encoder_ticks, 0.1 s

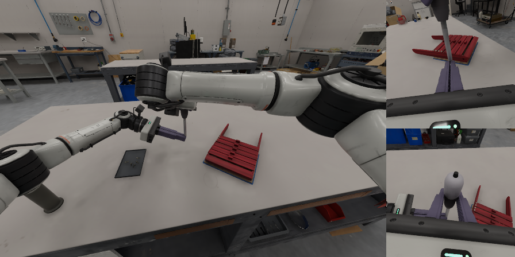R joints 105 -2 -91 82 -131 94 92, 610 50 231, 82 -14 -56, -17 -99 0, 30. L joints 74 32 -79 53 -31 69 -89, 600 63 89, 0 -94 -34, -100 0 0, 2. Torso joints 222. Base. Camera 158 3 448, 82 3 -57, 4 -100 0
3245,2026,1015,2984,561,3112,3092,30,2887,2413,1152,2648,1693,2834,1032,2,222,0,0,2048

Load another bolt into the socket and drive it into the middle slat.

3247,2029,1017,2984,562,3112,3089,20,2887,2414,1153,2648,1694,2834,1031,0,222,0,0,2048
